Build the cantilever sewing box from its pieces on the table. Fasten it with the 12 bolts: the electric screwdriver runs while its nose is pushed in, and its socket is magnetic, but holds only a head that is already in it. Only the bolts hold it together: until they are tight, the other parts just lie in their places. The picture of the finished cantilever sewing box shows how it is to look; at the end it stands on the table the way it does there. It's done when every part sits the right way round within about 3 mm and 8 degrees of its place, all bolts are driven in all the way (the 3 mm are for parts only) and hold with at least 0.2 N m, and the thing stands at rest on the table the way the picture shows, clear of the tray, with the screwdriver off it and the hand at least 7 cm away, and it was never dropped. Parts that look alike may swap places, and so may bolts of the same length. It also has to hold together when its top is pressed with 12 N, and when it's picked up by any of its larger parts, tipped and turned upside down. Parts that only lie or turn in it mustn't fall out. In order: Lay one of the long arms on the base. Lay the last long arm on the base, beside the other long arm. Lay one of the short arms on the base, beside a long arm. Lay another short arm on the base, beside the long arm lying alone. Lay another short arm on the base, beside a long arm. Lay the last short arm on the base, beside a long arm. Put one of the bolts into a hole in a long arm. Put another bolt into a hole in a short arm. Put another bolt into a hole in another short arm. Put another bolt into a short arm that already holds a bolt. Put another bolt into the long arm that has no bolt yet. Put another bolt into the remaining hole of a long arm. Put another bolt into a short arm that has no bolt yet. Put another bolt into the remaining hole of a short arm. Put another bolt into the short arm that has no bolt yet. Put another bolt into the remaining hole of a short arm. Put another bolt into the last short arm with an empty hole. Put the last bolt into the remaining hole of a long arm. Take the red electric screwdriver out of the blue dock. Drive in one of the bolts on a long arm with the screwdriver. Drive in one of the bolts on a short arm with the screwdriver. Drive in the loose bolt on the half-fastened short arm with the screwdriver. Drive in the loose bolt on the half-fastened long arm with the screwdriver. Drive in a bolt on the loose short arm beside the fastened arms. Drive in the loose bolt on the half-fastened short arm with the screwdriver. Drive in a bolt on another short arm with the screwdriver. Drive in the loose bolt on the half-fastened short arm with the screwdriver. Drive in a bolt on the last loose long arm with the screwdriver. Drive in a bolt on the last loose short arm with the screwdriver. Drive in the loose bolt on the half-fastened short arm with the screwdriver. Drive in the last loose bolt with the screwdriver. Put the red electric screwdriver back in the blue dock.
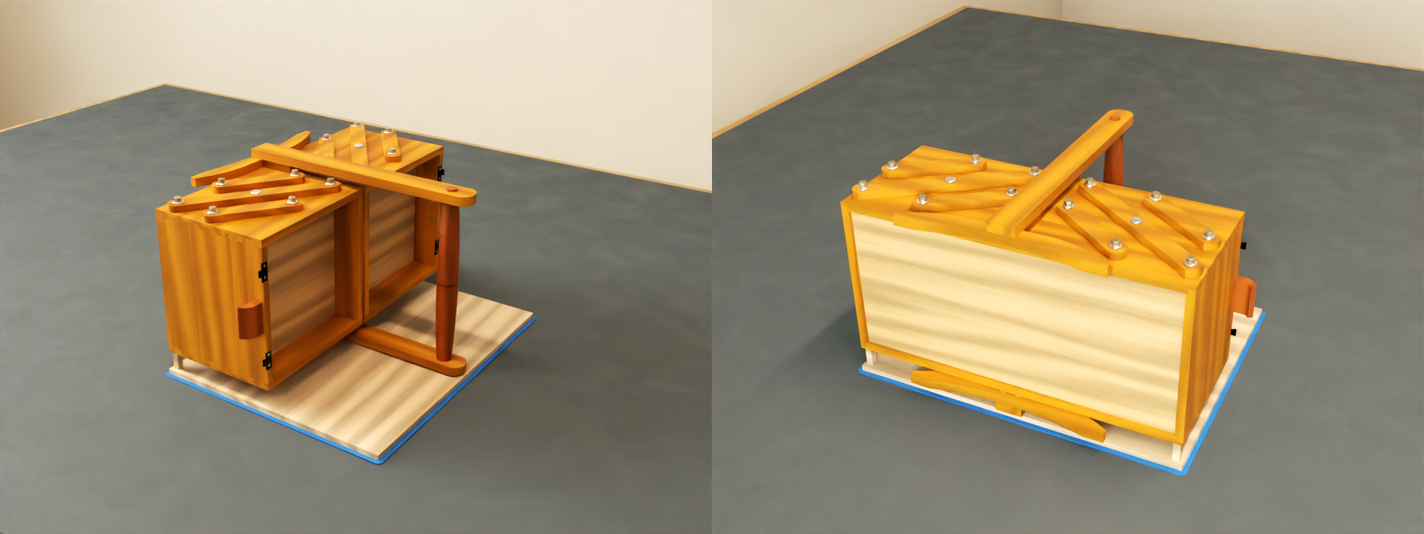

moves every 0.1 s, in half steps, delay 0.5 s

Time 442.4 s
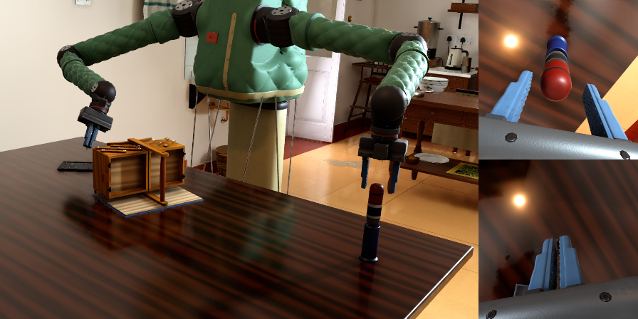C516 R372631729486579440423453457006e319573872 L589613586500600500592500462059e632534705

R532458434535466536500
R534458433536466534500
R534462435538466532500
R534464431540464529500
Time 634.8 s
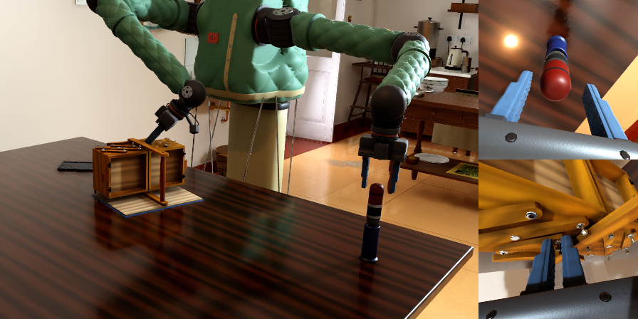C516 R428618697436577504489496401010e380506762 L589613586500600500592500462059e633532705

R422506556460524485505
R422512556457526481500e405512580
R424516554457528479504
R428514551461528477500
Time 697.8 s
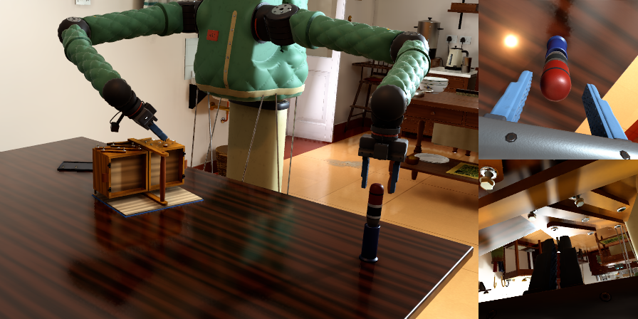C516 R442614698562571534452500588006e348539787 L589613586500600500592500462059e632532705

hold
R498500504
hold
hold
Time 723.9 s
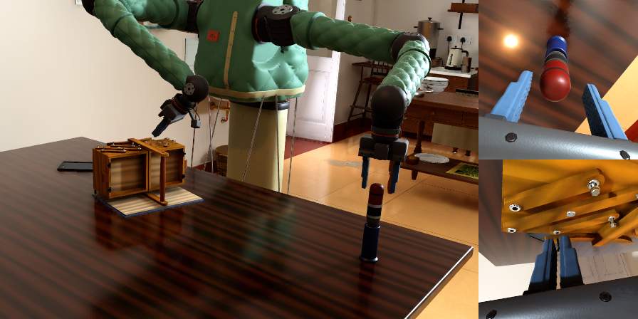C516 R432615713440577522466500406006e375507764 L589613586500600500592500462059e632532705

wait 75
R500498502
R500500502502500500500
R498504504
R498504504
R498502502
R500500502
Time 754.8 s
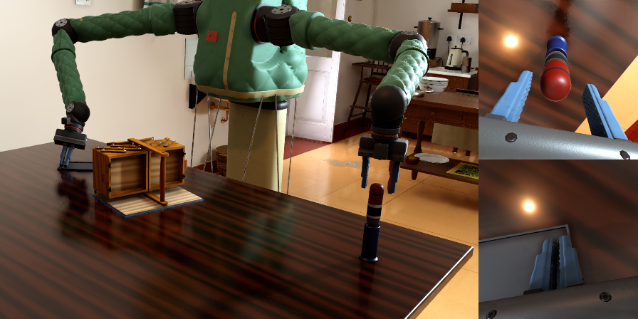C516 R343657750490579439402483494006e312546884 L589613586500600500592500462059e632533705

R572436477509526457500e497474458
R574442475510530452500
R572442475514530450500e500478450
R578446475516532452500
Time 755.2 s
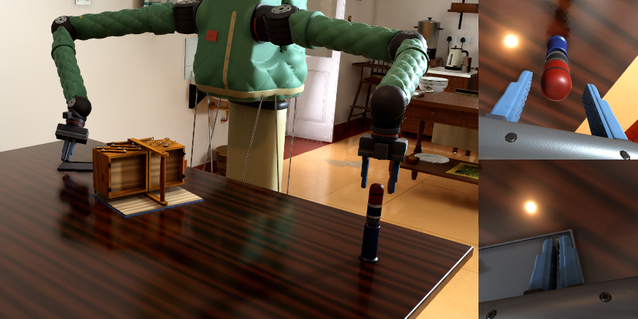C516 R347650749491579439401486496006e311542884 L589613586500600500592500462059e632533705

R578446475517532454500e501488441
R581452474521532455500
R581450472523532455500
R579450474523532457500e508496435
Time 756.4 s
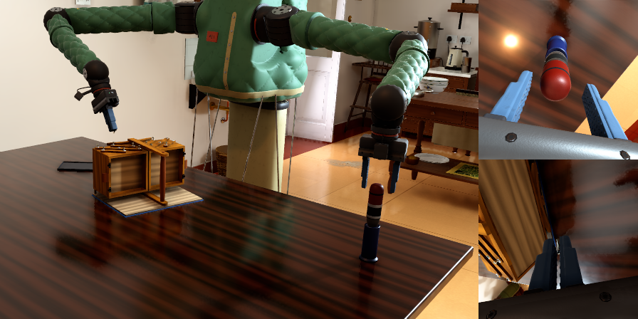C516 R395617732537585463447552566006e312534857 L589613586500600500592500462059e632533705

R587480473541528469500
R591490471541526473500e539520409
R591498467538522477500
R581516472528516484500
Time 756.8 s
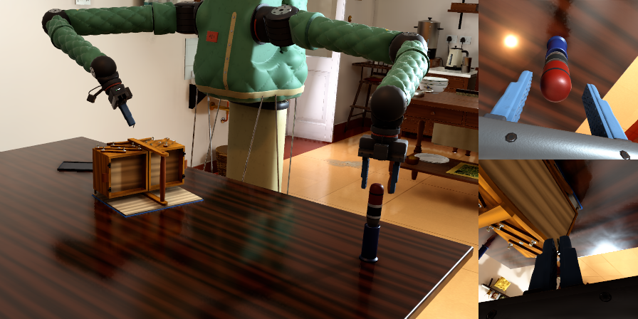C516 R413610726552581474478543588006e315535843 L589613586500600500592500462059e632533705

R560534481517510490500
R533538490
R514536498502502498500
R502520502
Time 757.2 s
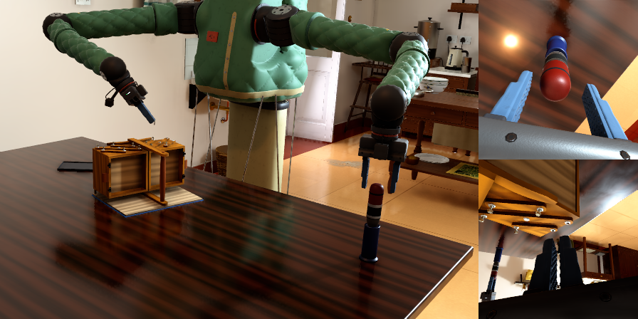C516 R432606719565575485504516599006e321538827 L589613586500600500592500462059e632533705

hold
R500498502
hold
hold
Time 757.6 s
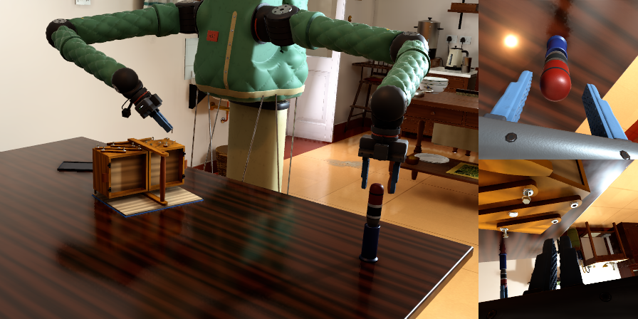C516 R445612714570571491513500599006e328544815 L589613586500600500592500462059e632532705

hold
hold
hold
hold
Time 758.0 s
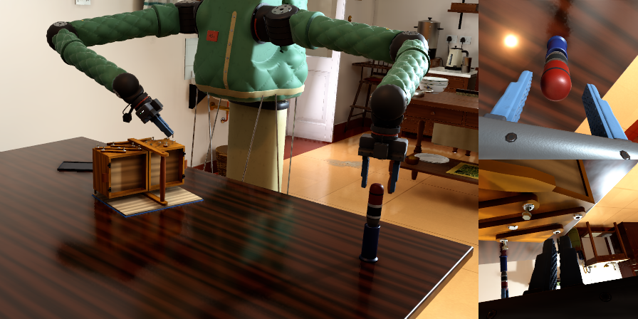C516 R446615714570571490514500599006e329545814 L589612586500600500592500462059e632532705

hold
hold
hold
hold
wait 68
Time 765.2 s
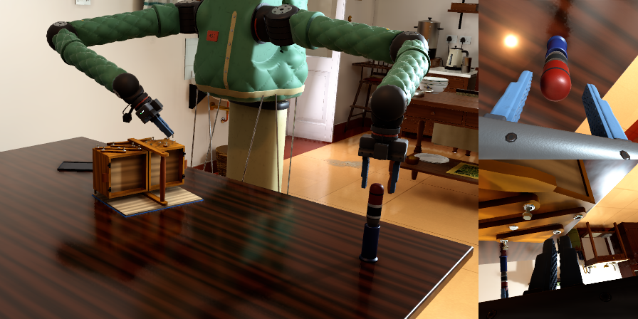C516 R446615714570571490514500599006e329545814 L589613586500600500592500462059e632532705

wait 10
R500500504
R500502504502498500500
R500504504
R500504502
R500504504
R500502504
R500502504
hold
R500498502
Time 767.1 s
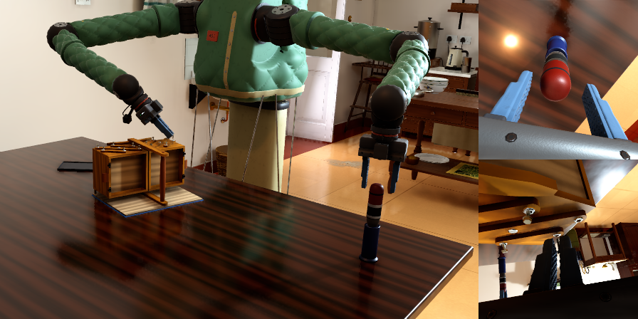C516 R446616714570571492513499599006e329546814 L589613586500600500592500462059e632532705

R500498500
hold
R500498504
hold
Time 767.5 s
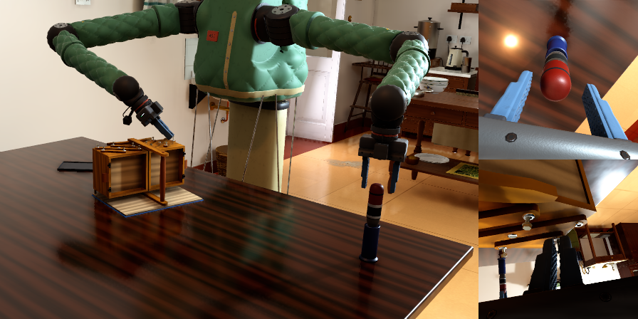C516 R446617714570571492513499599006e329547814 L589613586500600500592500462059e632532705

R501498506
R498498504
R498500502
hold
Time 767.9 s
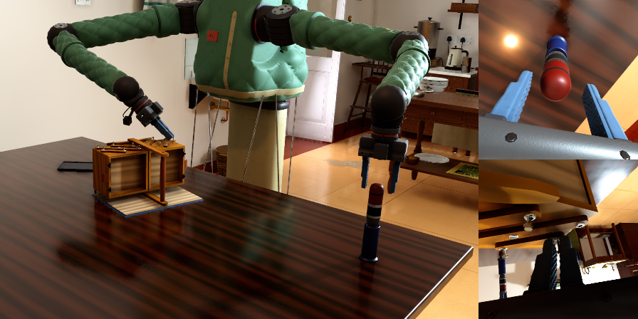C516 R446617714570571492513499599006e329547814 L589613586500600500592500462059e632532705

hold
hold
hold
hold
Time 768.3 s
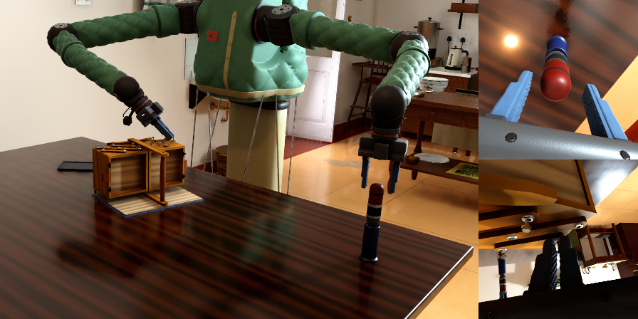C516 R446618714570571492513499599006e329547814 L589613586500600500592500462059e632532705

hold
hold
hold
hold
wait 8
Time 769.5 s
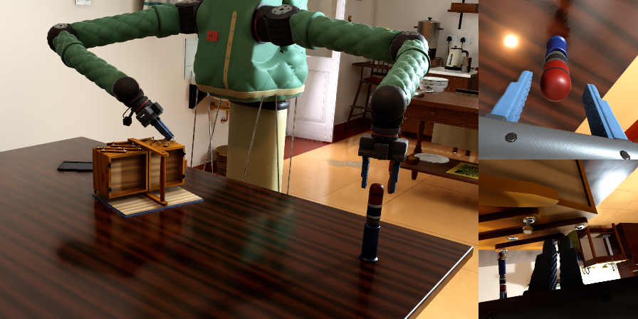C516 R446618714570571492513499599006e329547814 L589613586500600500592500462059e632532705

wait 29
R500498502500500500515
R500498502500500500504
hold
hold
hold
hold
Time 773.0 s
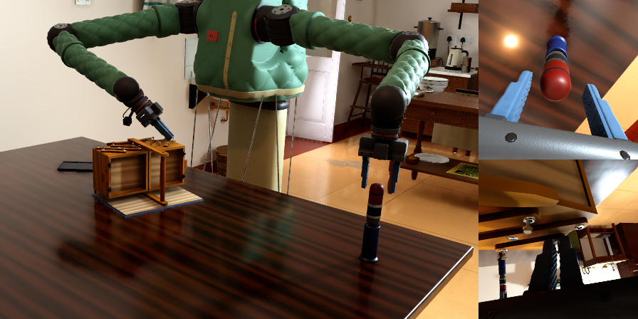C516 R446618714570571492513499599006e329547814 L589613586500600500592500462059e632532705

R497490504
R489474509498500500500
R474464517494498503500
R447472531483492506500
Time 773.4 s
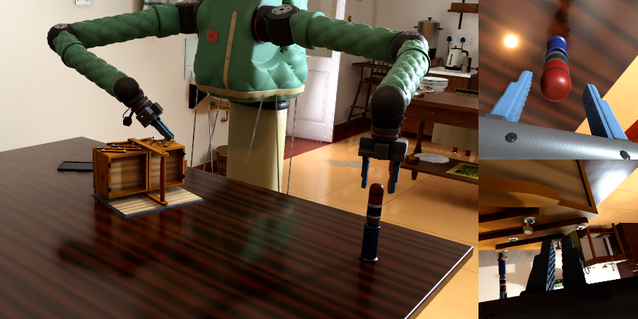C516 R446618714570571492513499599010e329547814 L589613586500600500592500462059e632532705

R422488542469484512504
R415502547458476517500
R421510544450474522503
R424514541451472526500
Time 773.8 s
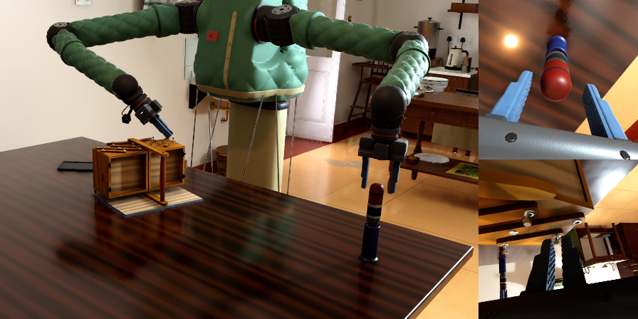C516 R444615715570571491513500599010e328546815 L589613586500600500592500462059e632532705

R424516541451470528500
R424518539451470530500e478496571
R428522539453470532504
R428522537458470533500
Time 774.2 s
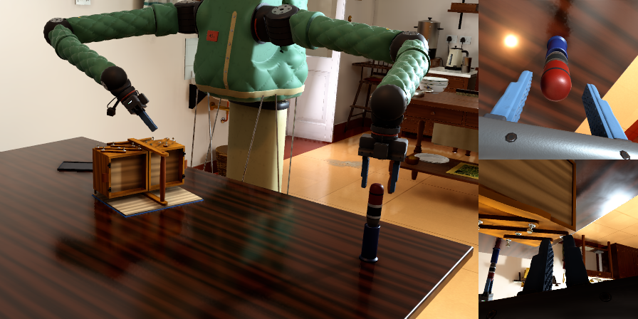C516 R429613723565574482498525597014e321543830 L589612587500600500592500462059e632532705

R426524539458470535506
R428528541460470537500e492498565
R430530541460470539500
R432534540463470543500
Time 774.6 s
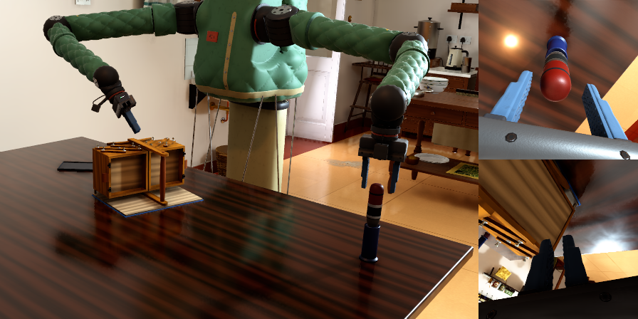C516 R413618730554578467471554579013e315542848 L589613586500600500592500462059e632533705

R435540542465470545500e497508555
R438540538467470544500
R438546538469470546504
R442548535471472546500e505522544
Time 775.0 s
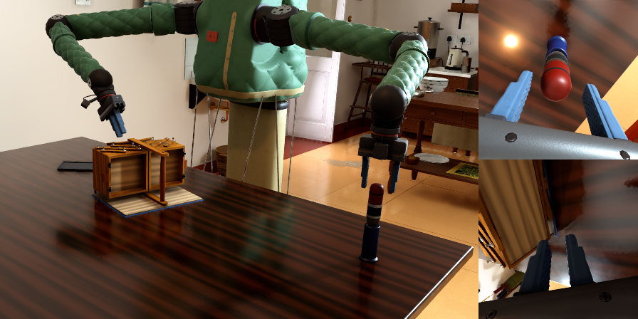C516 R398623738542579454440562551019e312541865 L589612586500600500592500462059e632533705

R444558535475474545500
R457562529482482534497
R467564524489488524500e508538515
R482554514493494513500
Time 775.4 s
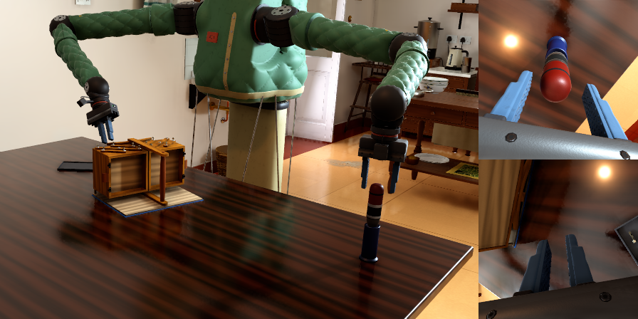C516 R384632746528577442414547520019e311542879 L589613586500600500592500462059e632534705

R493538507
R498520504
hold
hold
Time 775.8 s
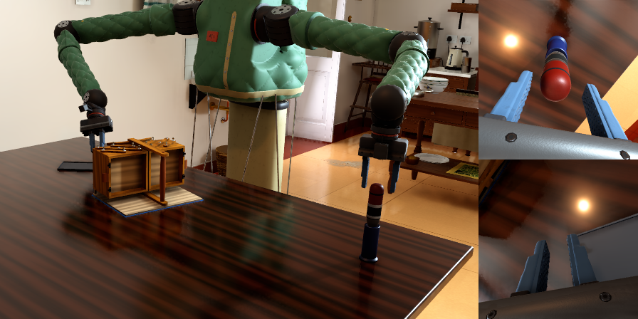C516 R374645753517574435402522499020e313548890 L589613586500600500592500462059e632533705

hold
hold
hold
hold
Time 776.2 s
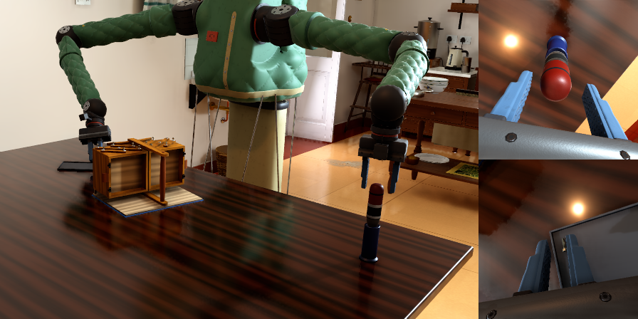C516 R372652754515573433402518497020e314554892 L589613586500600500592500462059e632533705

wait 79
R498502502500498500492
R498510498e497498476
R500516496498496500500
R500518496
R498518498500498500500
R498514500
R500508502
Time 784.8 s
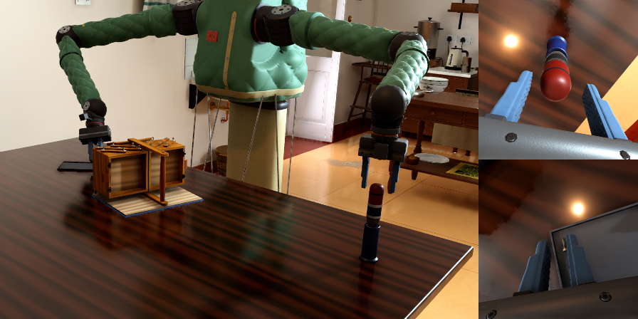C516 R372652754516573434402518497020e314553891 L589613586500600500592500462059e632533705

hold
hold
hold
R500500504500500500488
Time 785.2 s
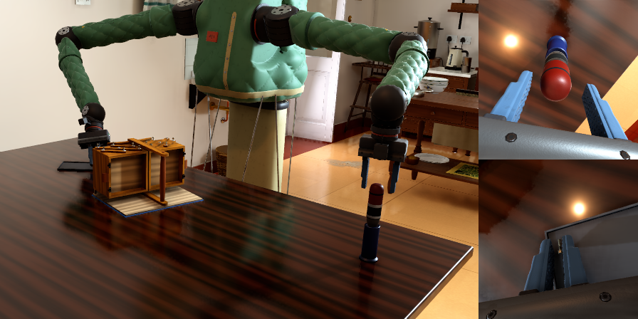C516 R372656752517573434402518495012e314555889 L589613586500600500592500462059e632533705

hold
hold
hold
hold
R502500502
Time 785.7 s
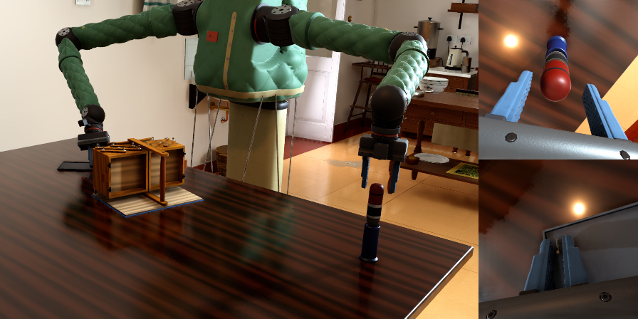C516 R371657752517573434402518494012e314556889 L589613586500600500592500462059e632533705

hold
hold
hold
hold
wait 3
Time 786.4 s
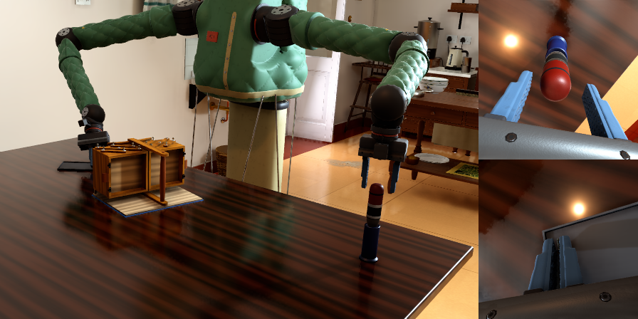C516 R371657752517573433402518494006e314556889 L589613586500600500592500462059e632533705

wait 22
R504486502
R510464497502502498500e494478481
R525442489507508489500
R540430483513514476500
R552430480522522463500e492460447
R556434477527528456500
R560440477531532454500e494468434
R562444476531532456500
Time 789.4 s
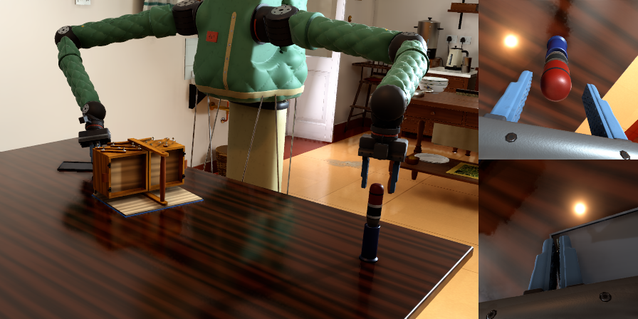C516 R373652751517573434402519496006e314554889 L589613586500600500592500462059e632533705

R561444474533532458500e500480432
R561446474535532459500
R559448475536532461500
R563450472538534463500e507492425
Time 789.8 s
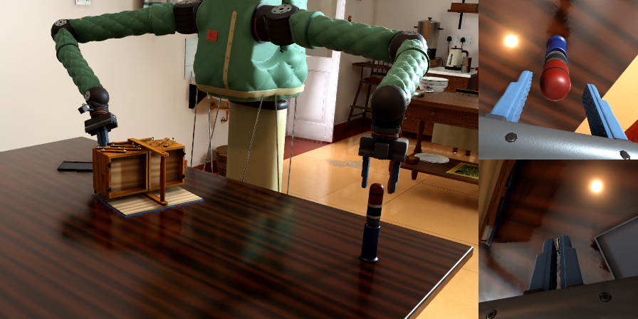C516 R384639747526577442412543518006e312547881 L589613586500600500592500462059e632533705

R563452472540534465500
R563452474540532467500
R565456474543532469500e514494418
R565456472543534473500
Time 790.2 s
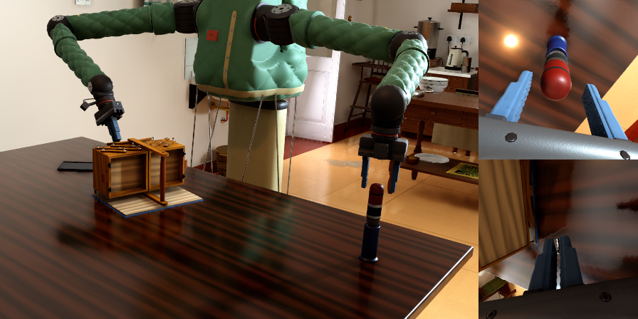C516 R396628741538580454436559550006e312542869 L589613586500600500592500462059e632532705

R569458470547534474500
R569460470547532474500
R571468471547532476500
R569476470544530481500
